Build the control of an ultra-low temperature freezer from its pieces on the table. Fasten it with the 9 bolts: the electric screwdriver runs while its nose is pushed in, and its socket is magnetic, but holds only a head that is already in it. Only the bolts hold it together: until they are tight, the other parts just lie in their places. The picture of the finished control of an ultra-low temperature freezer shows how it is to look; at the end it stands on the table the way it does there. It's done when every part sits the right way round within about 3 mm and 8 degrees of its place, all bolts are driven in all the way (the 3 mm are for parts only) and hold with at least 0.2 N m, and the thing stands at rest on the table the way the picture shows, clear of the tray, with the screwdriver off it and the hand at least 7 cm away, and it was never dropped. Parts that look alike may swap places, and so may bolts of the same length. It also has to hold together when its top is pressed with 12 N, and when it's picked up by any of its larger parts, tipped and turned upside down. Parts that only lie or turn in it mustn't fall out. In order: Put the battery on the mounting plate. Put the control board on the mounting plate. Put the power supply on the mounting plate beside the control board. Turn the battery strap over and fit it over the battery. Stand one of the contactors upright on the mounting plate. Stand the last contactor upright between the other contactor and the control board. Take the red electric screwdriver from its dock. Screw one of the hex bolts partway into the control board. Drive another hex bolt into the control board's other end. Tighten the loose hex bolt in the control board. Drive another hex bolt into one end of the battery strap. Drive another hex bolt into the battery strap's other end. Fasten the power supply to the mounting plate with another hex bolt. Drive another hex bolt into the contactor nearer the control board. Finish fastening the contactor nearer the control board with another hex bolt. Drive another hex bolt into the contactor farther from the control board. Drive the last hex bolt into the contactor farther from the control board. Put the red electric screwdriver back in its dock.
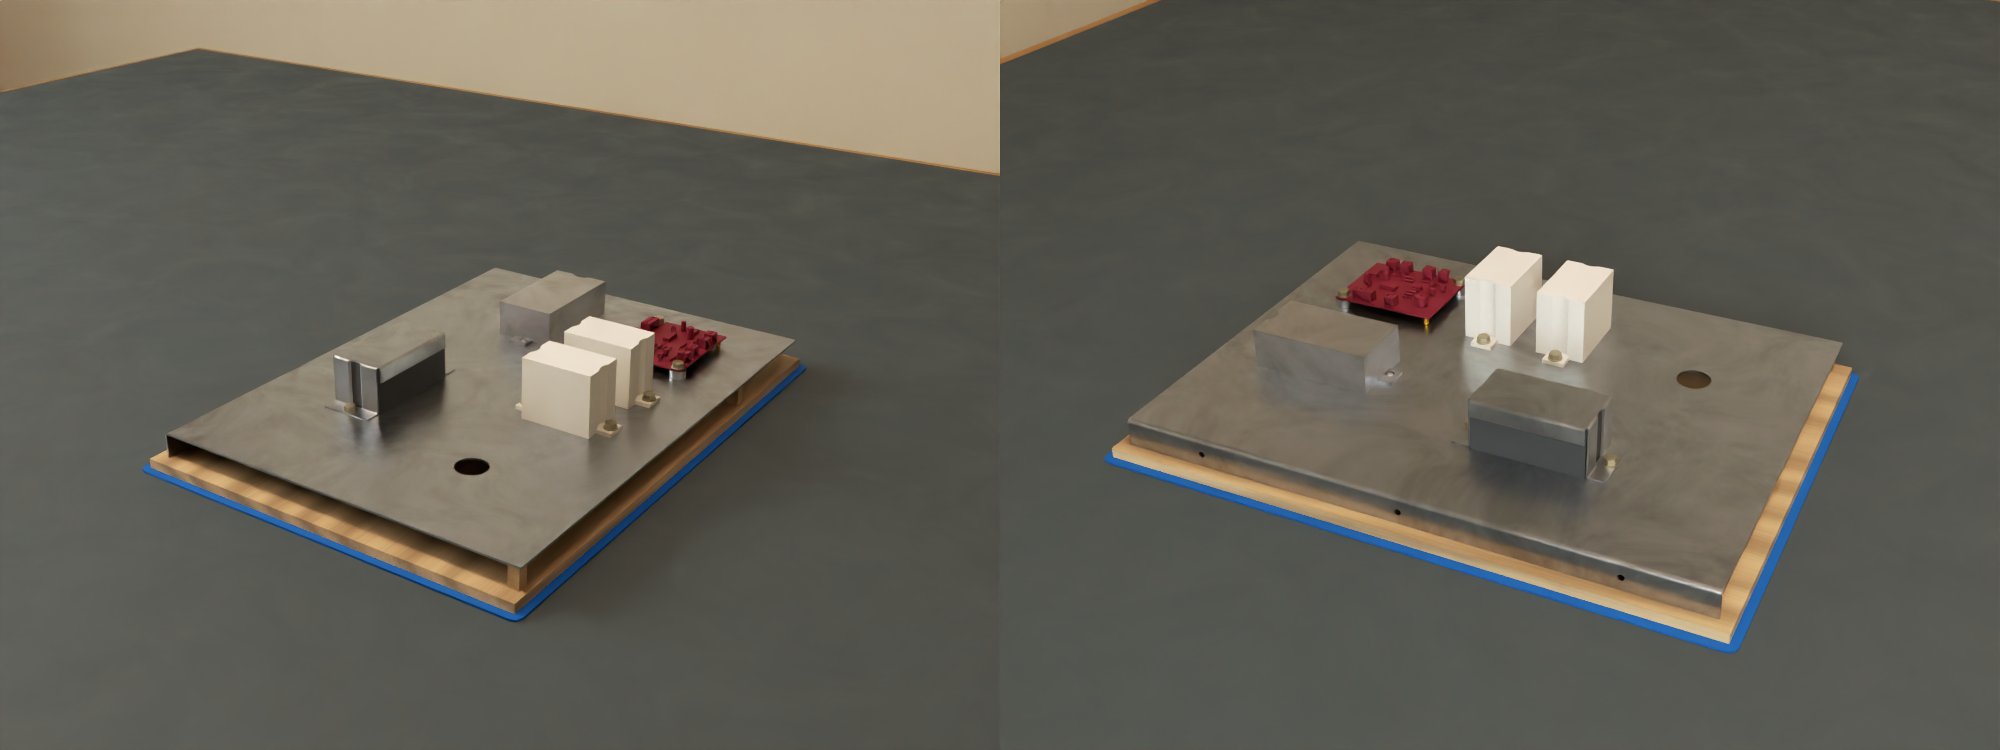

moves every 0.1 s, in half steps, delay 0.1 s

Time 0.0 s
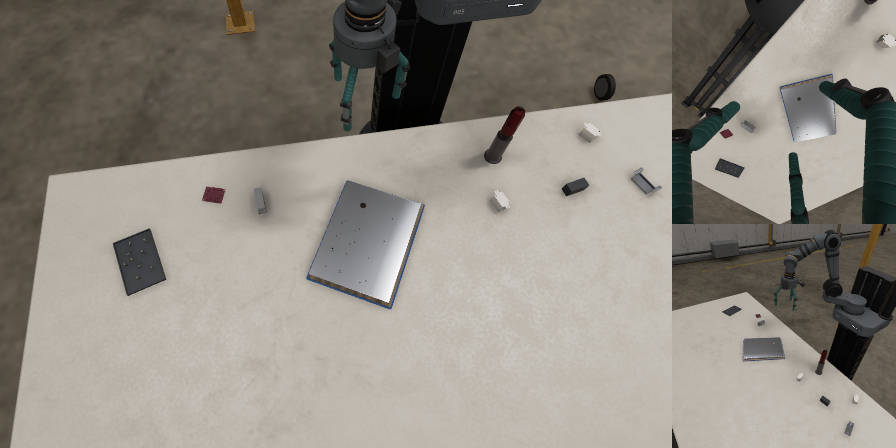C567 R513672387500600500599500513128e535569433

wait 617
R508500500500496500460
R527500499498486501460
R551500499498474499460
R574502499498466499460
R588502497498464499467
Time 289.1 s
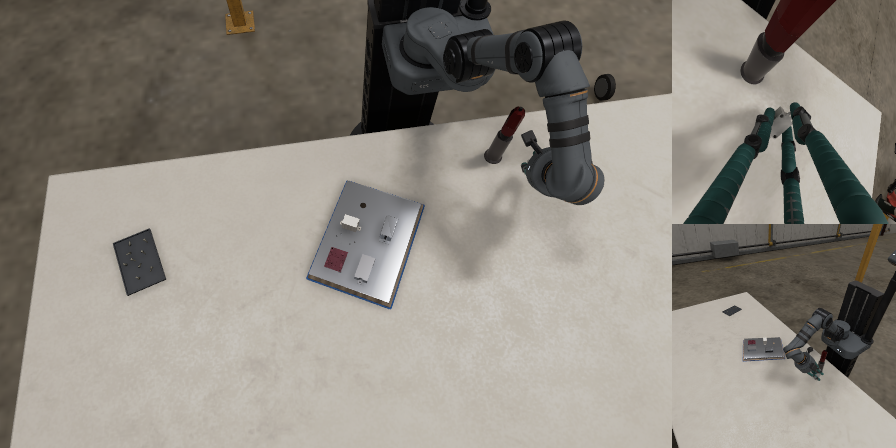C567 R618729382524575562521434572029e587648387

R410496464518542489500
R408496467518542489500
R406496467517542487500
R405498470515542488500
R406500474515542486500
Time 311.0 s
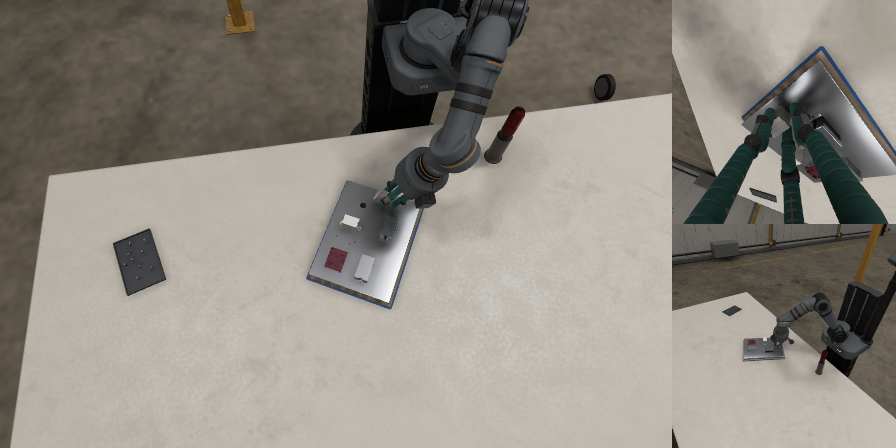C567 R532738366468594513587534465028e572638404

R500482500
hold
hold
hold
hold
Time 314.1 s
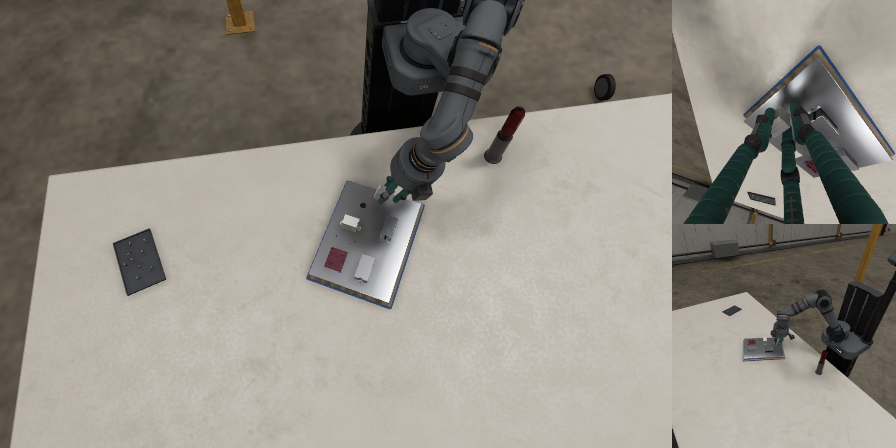C567 R531732367482598507591519464028e567634409

R481480507479500444500
R479484508476500440500
R477488508473500439500
R477492508475500438500
R475494507475500438500e371534499
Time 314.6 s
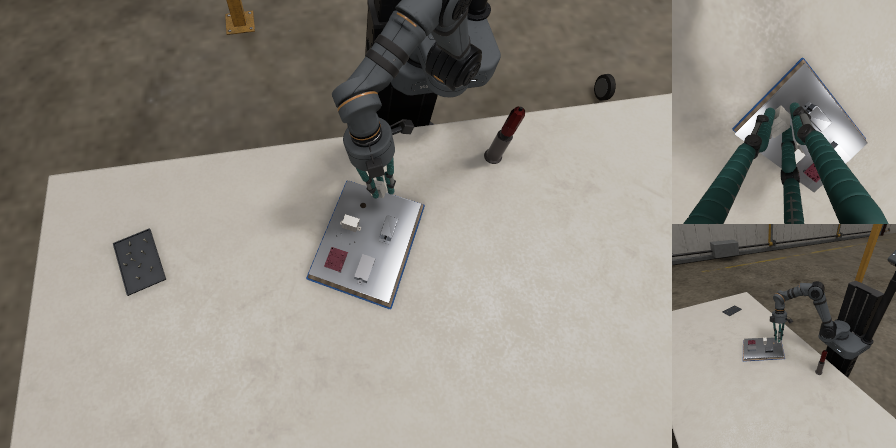C567 R526728369534593487587464466028e541634413

R475496507475500438500
R473500509473500439500
R473504509474502441500
R474508511474502441500
R476512511476500442500
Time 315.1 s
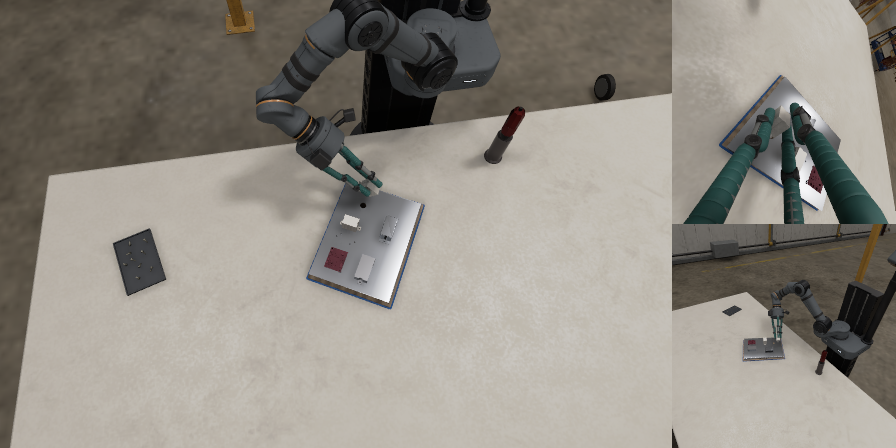C567 R519728371576557469553418480028e504650414

R478516510476500442500
R479520508477502446500
R485522506480502456500
R491522505487502468500
R496520501493502483500
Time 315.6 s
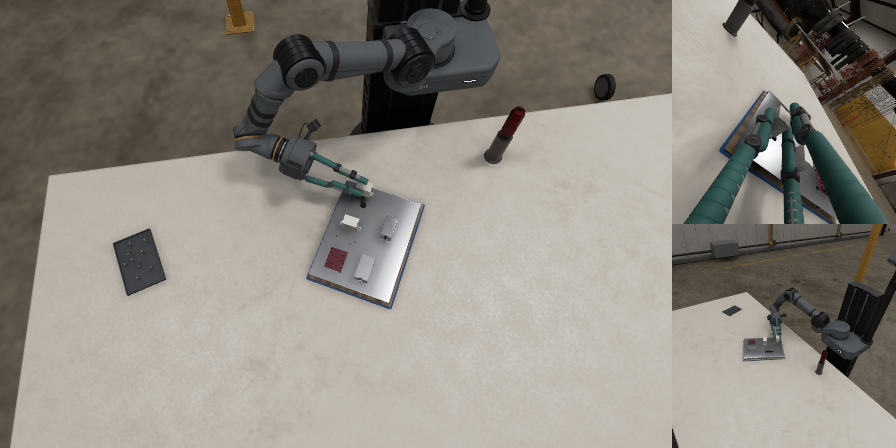C567 R514733373592512463512401497028e479678415

R501518502
R500512500500500500500
R500508500500500500500
hold
R500502500
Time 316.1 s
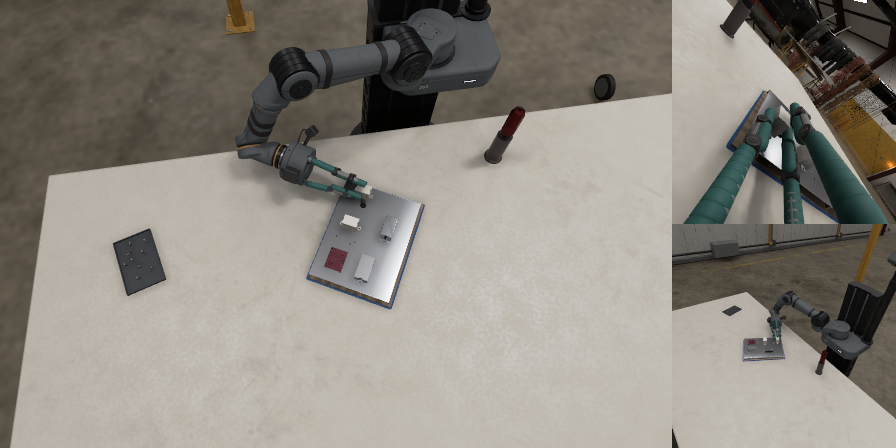C567 R514737373592509462509400498028e477682414

hold
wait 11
R501502502
R501504502
R500506500
R500506500
